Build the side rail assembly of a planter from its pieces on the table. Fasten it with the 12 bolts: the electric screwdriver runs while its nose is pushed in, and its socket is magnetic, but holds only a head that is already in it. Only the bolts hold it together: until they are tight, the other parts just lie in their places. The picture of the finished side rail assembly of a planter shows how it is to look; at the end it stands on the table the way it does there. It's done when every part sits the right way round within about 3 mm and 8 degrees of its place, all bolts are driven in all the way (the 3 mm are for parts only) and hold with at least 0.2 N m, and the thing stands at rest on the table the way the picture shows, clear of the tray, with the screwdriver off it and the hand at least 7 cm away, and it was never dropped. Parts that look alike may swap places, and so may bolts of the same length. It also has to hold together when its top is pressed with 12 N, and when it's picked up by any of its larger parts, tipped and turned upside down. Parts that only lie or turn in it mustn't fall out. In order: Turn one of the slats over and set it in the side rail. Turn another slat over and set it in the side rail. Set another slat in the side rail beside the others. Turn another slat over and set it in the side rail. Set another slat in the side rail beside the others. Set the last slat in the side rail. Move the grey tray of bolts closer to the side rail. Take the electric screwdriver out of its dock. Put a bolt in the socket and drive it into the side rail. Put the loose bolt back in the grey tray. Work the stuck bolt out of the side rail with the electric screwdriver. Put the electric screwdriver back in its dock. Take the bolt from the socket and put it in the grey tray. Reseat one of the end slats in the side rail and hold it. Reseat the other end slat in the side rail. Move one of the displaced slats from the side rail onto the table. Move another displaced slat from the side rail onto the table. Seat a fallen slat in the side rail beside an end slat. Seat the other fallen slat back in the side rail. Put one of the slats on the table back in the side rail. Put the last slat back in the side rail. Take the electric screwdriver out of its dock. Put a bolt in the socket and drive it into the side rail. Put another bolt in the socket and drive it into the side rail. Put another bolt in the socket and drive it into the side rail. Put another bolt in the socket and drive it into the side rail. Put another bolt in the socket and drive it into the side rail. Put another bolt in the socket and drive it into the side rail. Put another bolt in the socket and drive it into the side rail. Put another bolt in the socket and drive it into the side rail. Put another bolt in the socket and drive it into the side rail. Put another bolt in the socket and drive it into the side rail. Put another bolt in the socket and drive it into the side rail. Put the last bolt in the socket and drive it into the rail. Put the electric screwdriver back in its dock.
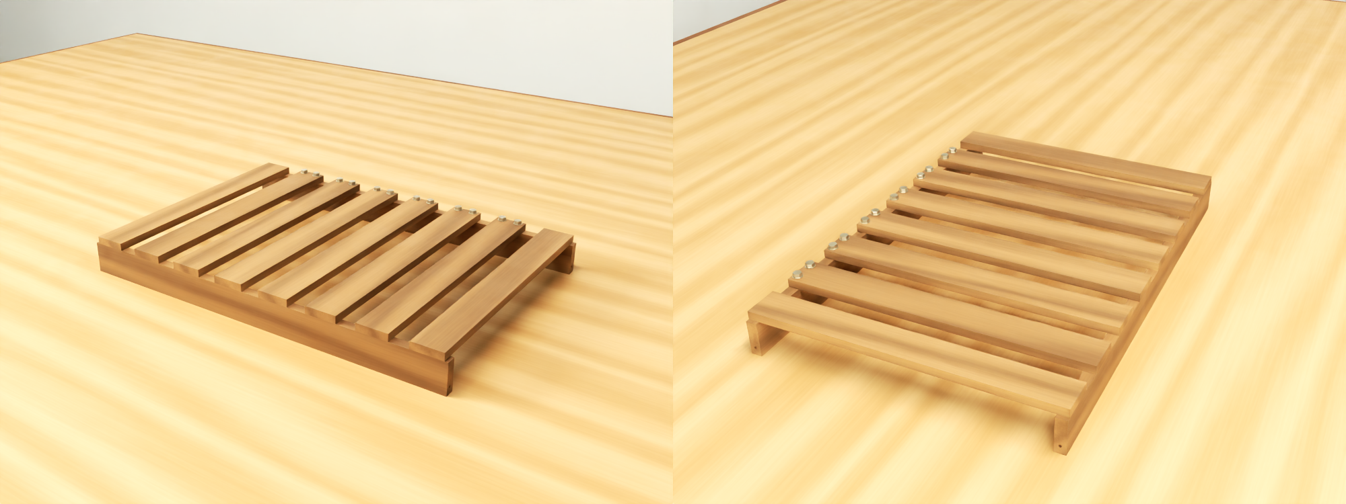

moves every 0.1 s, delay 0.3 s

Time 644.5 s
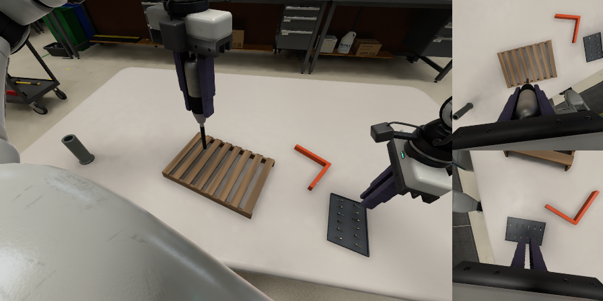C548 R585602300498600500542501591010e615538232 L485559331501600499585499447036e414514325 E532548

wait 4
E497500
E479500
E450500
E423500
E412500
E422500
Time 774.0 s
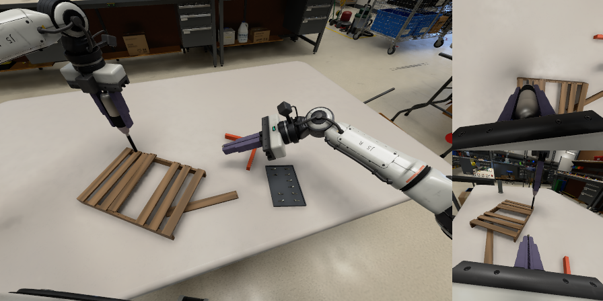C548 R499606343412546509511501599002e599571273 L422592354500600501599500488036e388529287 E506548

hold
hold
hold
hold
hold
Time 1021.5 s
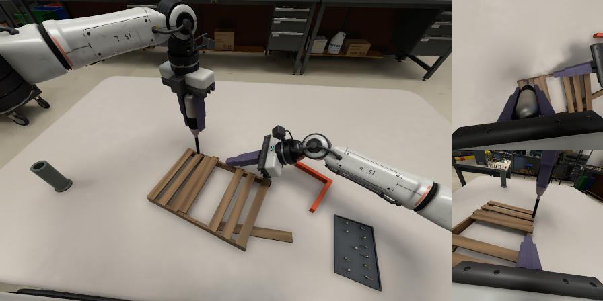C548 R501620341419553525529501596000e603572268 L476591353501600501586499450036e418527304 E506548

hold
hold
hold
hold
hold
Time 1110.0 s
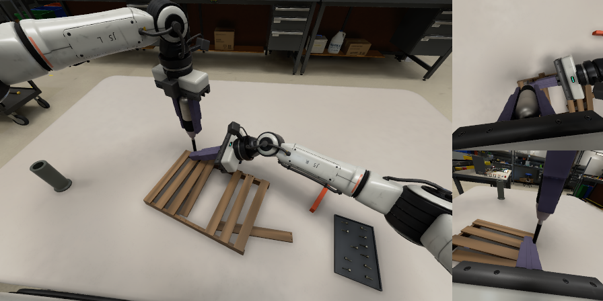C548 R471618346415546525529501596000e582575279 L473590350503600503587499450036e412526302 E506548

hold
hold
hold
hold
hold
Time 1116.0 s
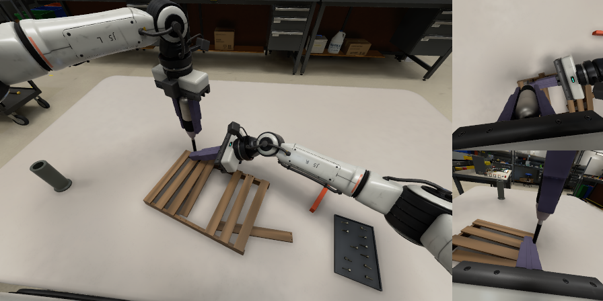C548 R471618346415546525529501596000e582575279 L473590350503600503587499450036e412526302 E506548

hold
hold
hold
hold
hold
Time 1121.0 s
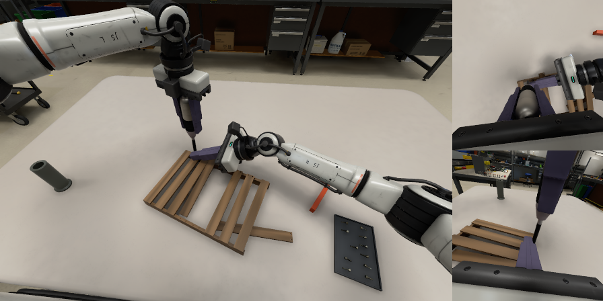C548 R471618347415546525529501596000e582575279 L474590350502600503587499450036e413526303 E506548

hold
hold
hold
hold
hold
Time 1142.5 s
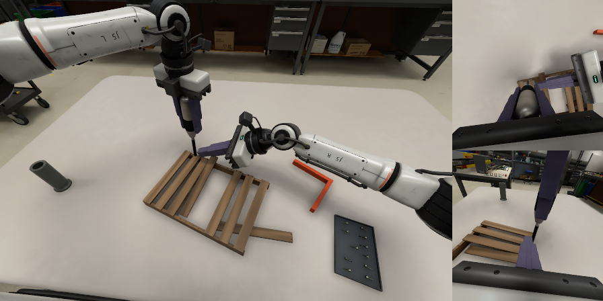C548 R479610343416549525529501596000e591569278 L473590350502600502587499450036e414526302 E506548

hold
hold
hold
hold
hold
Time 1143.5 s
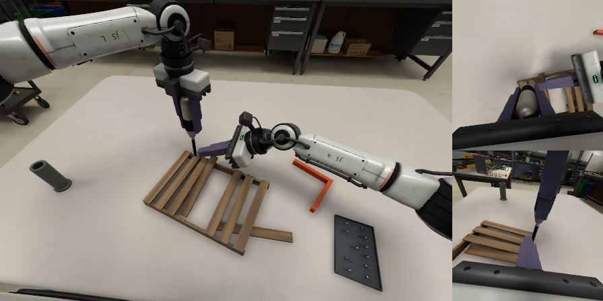C548 R479610343416549525529501596000e591569278 L473590350502600502587499450036e414526302 E506548

hold
hold
hold
hold
hold
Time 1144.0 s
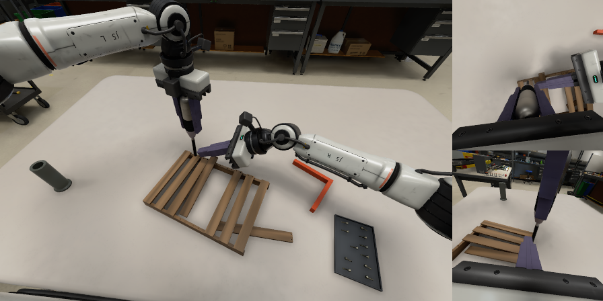C548 R479610343416549525529501596000e591569278 L473590350502600502587499450036e414526302 E506548

hold
hold
hold
hold
hold
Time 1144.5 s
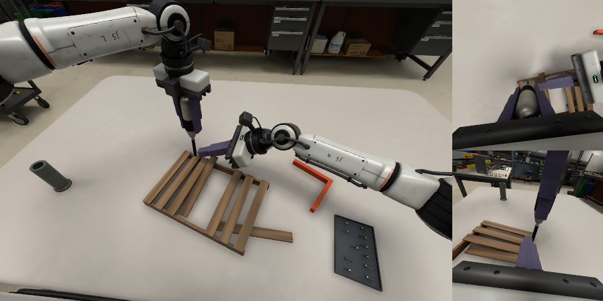C548 R479610343416549525529501596000e591569278 L473590350502600502587499450036e414526302 E506548

hold
hold
hold
hold
hold
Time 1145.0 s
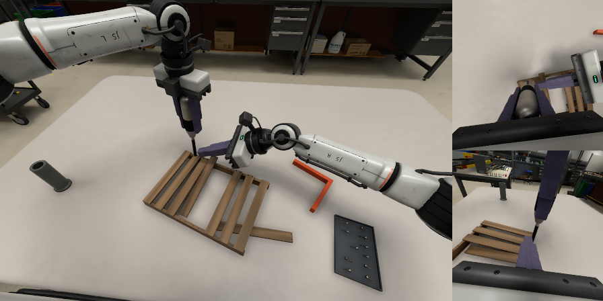C548 R479610343416549525529501596000e591569278 L473590350502600502587499450036e414526302 E506548

hold
hold
hold
hold
hold
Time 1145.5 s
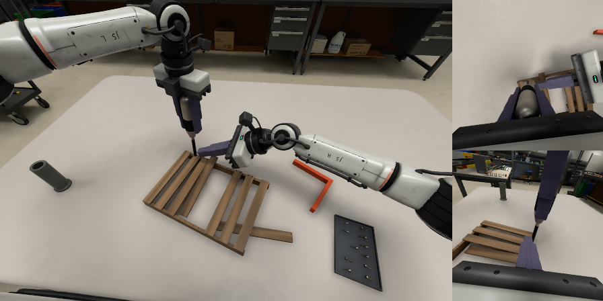C548 R479610343416549525529501596000e591569278 L473590350502600502587499450036e414526302 E506548

hold
hold
hold
hold
hold
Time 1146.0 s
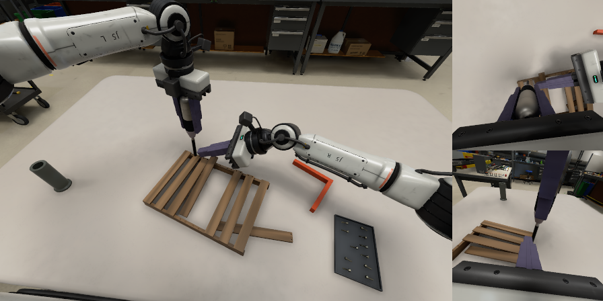C548 R479610343416549525529501596000e591569278 L473590350502600502587499450036e414526302 E506548

hold
hold
hold
hold
hold
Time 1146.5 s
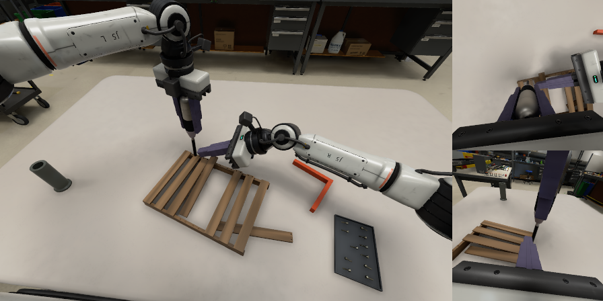C548 R479610343416549525529501596000e591569278 L473590350502600502587499450036e414526302 E506548

hold
hold
R501499499500500500533
R506496497
R512493494
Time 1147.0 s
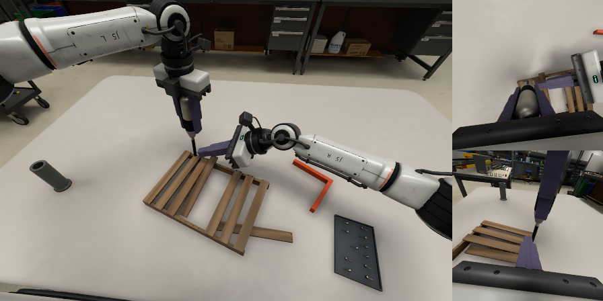C548 R479610343416549525529501596000e591569278 L473590350502600502587499450036e414526302 E506548

R520489491e520491491
R526486489501499500500
R529484487501498498500
R528487486503497495500
R524492488506494490500
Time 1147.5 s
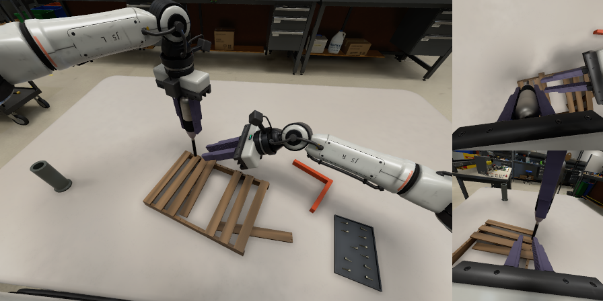C548 R485606340417549525529501596033e597567276 L473591349502600502587499450036e414526302 E506548

R522499490508491485500
R520504491510487482500
R519508492511485480500
R518509492511484478500
R518508492510482478500
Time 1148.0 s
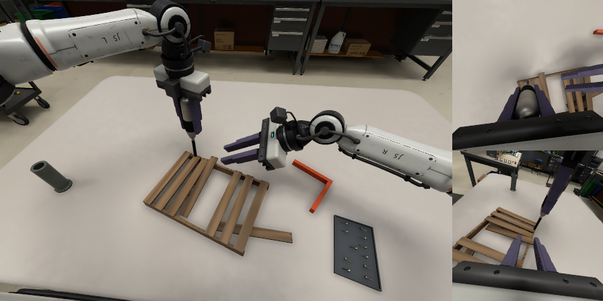C548 R500602334424561522517486598033e608559271 L473591350502600502587499450036e414526303 E506548

R519508492509481479500
R520508493508481480500
R519508492506480480500
R519507493505479480500
R519506492503479480500
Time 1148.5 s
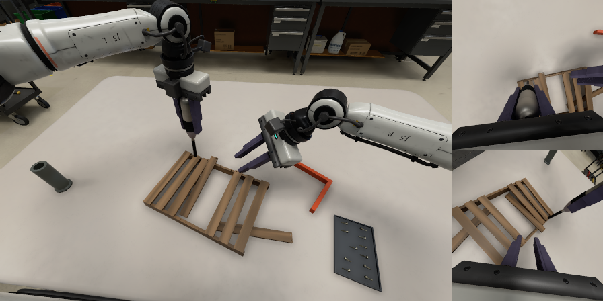C548 R510606330447583515476468592033e607550275 L473591350502600502587499450036e414526303 E506548

R520506491502478481500e487483511
R520504492501478482500
R519503492500478483500
R517503493498480484500
R514503494498484487500
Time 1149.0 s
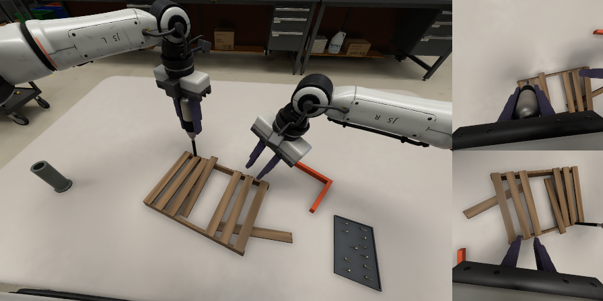C548 R521609326476597505432479570033e601541281 L473591350502600502586499450036e414526303 E506548

R510502496498489491500
R507501498499493494500
hold
hold
hold
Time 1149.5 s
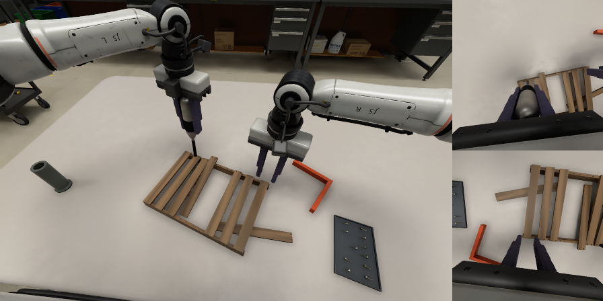C548 R528611323498600499412498547033e594537285 L473591350502600502587499450036e414526303 E506548

hold
hold
hold
hold
hold
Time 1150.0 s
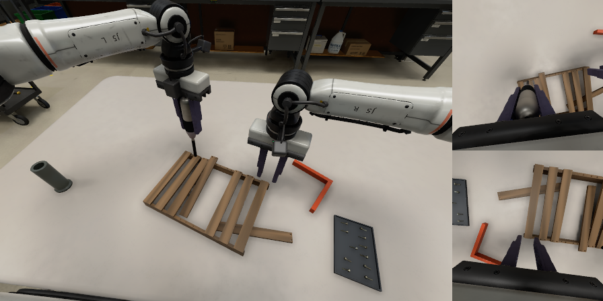C548 R529611323500600499410500545033e594536285 L473591350502600502587499450036e414526302 E506548

hold
hold
hold
hold
hold
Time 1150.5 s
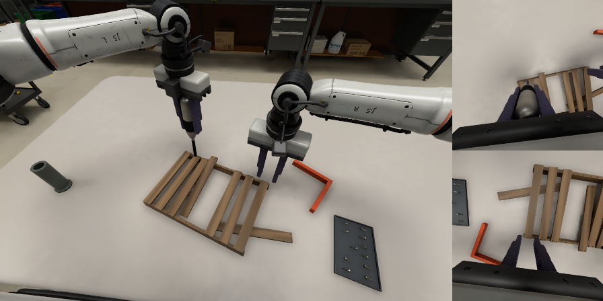C548 R528611323500600499411500545033e594536285 L473591350502600502587499450036e414526303 E506548

hold
hold
hold
hold
hold
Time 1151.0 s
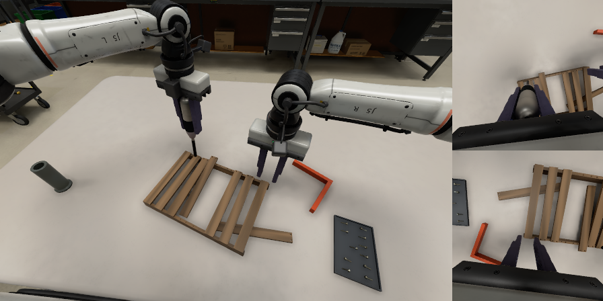C548 R528611323500600499411500545033e594536285 L473591350502600501587499450036e414526303 E506548

hold
hold
hold
hold
hold
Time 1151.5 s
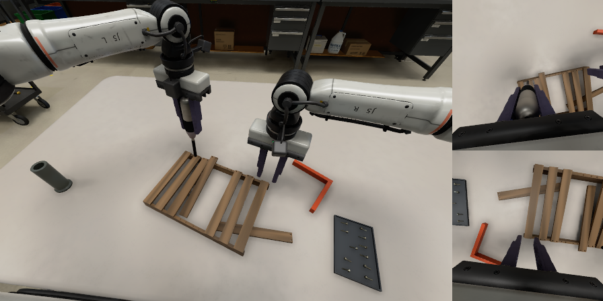C548 R529611323500600499411500545033e594536285 L473591350502600502587499450036e414526303 E506548

hold
hold
hold
hold
hold
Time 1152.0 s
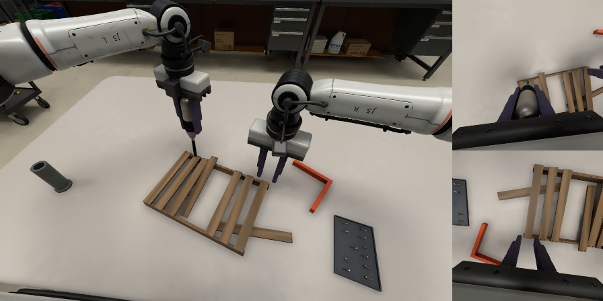C548 R529611323500600499411500545033e594536285 L473591350502600502587499450036e414526303 E506548

hold
hold
hold
hold
hold
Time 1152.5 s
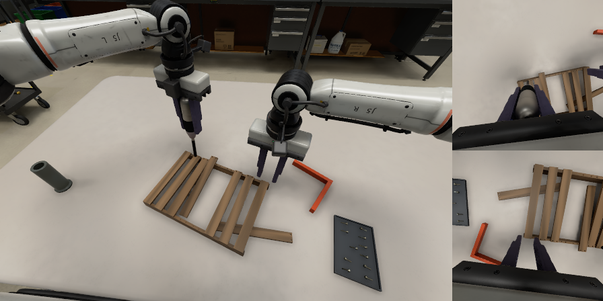C548 R529611323500600499411500545033e594536285 L473591350502600502587499450036e414526302 E506548

hold
hold
hold
hold
hold
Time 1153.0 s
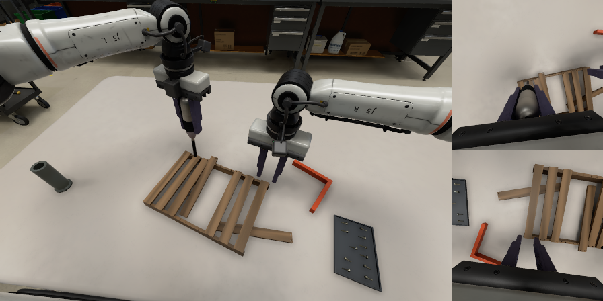C548 R528611323500600499411500545033e594536285 L473591350502600502587499450036e414526303 E506548

hold
hold
hold
hold
hold
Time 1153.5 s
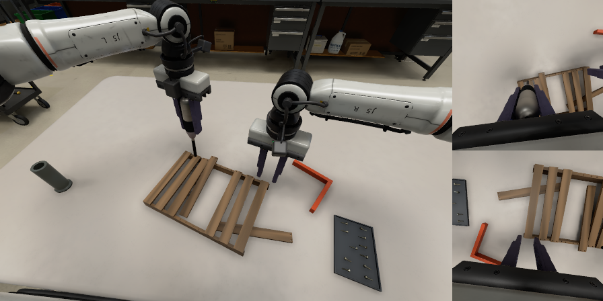C548 R528611323500600499411500545033e594536285 L473591350502600502587499450036e414526303 E506548

hold
hold
hold
hold
hold
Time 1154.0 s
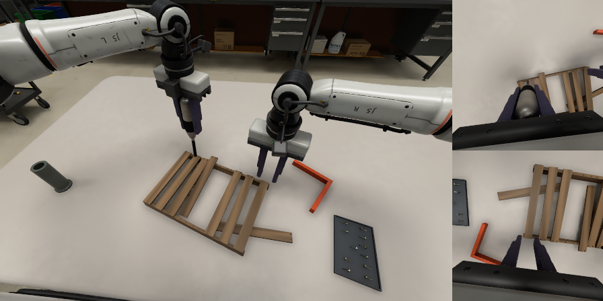C548 R528611323500600499411500545033e594536285 L473591350502600502587499450036e413526303 E506548

hold
hold
hold
R500502500
R500505500
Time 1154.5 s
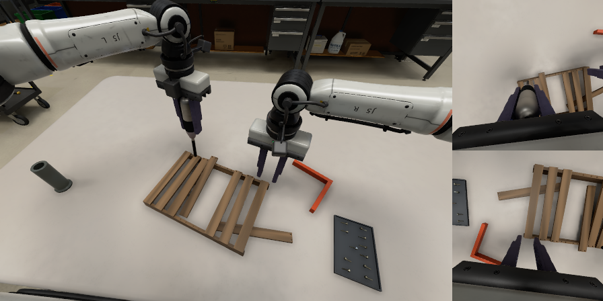C548 R529611323500600499411500545033e594536285 L473591350502600502587499450036e414526303 E506548

R500509500
R499513501
R499516501
R500516501
R500513501
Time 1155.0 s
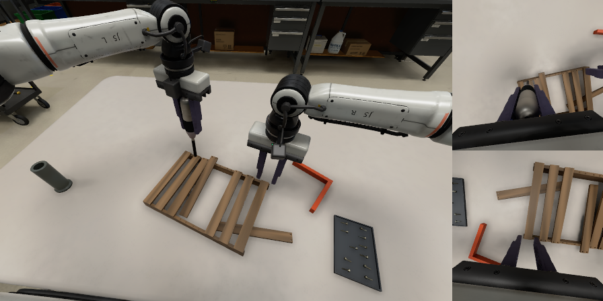C548 R528613323500600499411500545033e593537285 L473591350502600502587499450036e414526303 E506548

R499510500
R499507500
R500503500
R500501500
R500500500500499500467
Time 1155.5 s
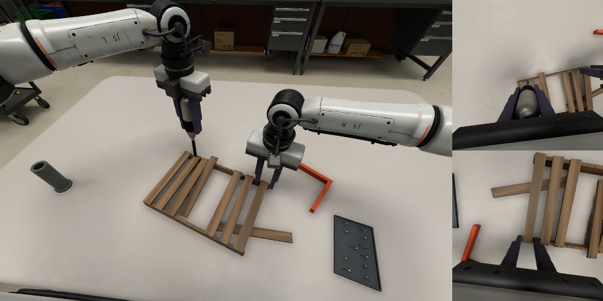C548 R528621323500600499411501545033e592541286 L473591350502600502587499450036e414526303 E506548

R500500500
hold
hold
hold
hold
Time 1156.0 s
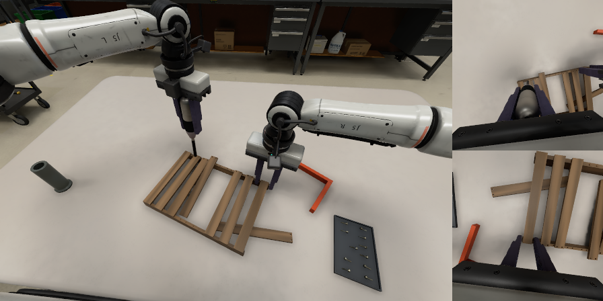C548 R528621323500600499410500544033e592542286 L473591350502600502587499450036e414526303 E506548

hold
hold
hold
hold
hold
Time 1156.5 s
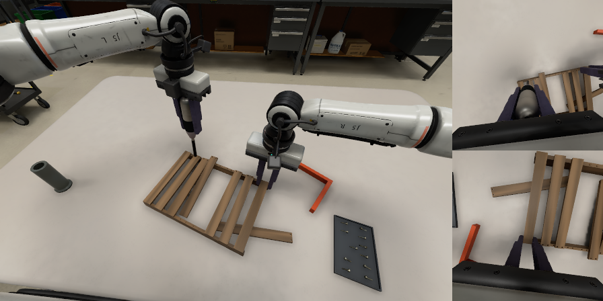C548 R528621323500600499410501544024e592542286 L473591350502600502587499450036e414526303 E506548

hold
hold
hold
hold
hold
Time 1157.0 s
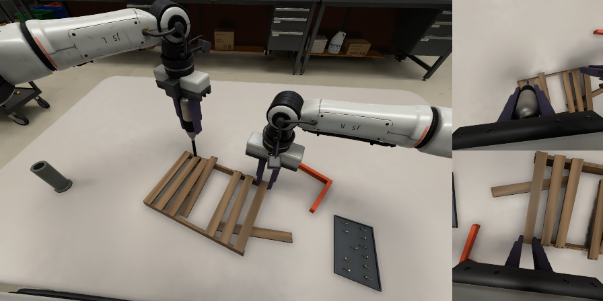C548 R528621323500600499410501544024e592542286 L473591350502600502587499450036e414526303 E506548

hold
hold
hold
hold
hold
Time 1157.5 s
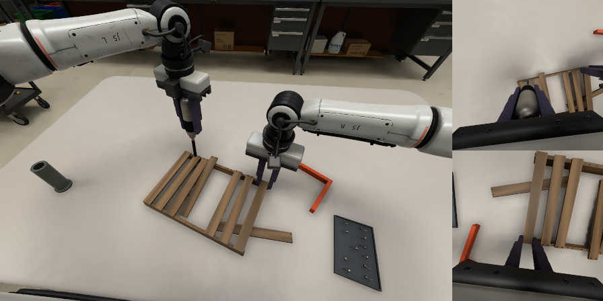C548 R528621323500600499410501544024e592542286 L473591350502600502587499450036e414526303 E506548

hold
hold
hold
hold
hold
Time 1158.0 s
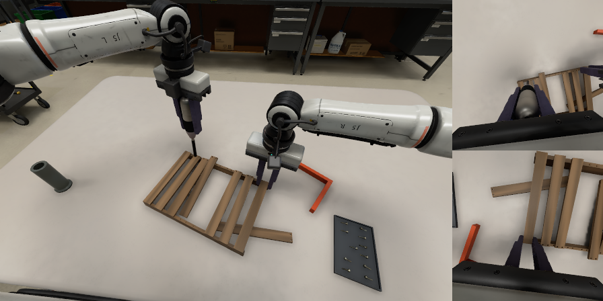C548 R528621323500600499410501544024e592542286 L473591350502600502587499450036e414526303 E506548

hold
hold
R500501500
R500502500
R500504500
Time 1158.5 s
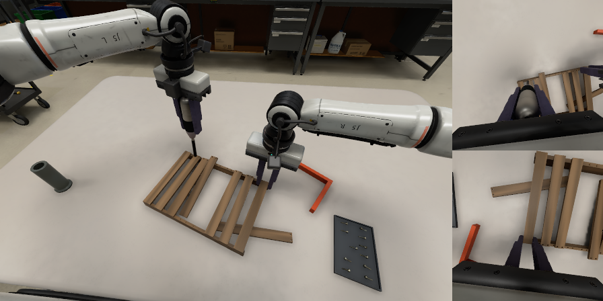C548 R528621323500600499410501544024e592542286 L473591350502600502587499450036e414526303 E506548

R500505500
R500507500
R501508500
hold
hold
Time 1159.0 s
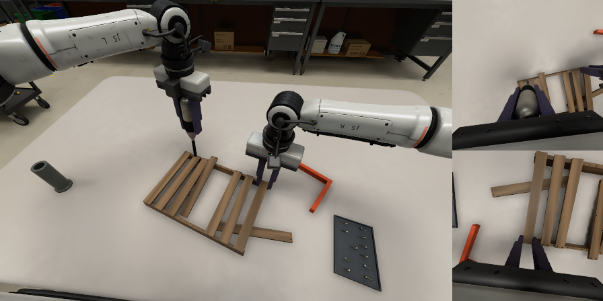C548 R528621324500600499410501544024e592542286 L473591350502600502587499450036e414526303 E506548

hold
R501509500
hold
hold
hold
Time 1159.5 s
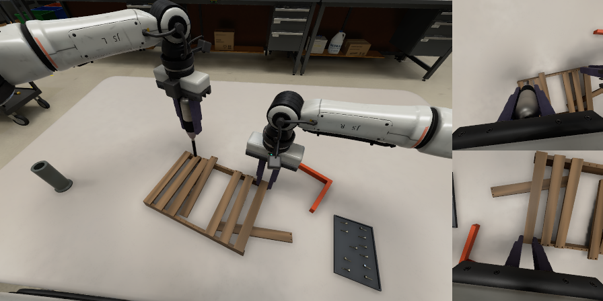C548 R528621324500600499410500544024e592542286 L473591350502600502587499450036e414526303 E506548

hold
hold
hold
hold
hold
